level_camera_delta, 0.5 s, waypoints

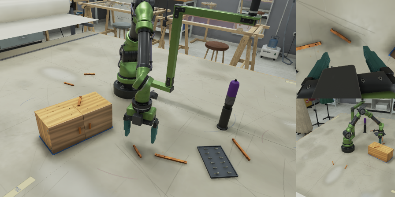R 5 541 647, 0 100 0, -95 1 33, 92. Camera 1348, 3 51 86, 100 -6 0

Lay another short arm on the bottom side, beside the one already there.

R499498493489485503491
